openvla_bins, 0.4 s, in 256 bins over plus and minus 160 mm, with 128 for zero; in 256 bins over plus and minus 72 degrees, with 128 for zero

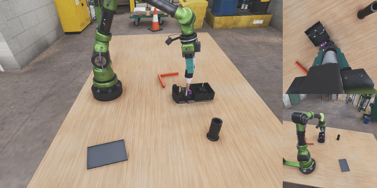R 225 -117 790, 22 84 49, -32 54 -78, 39. Camera 579, -5 -80 -60

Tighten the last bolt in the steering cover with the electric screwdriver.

128 128 128 128 128 128 81
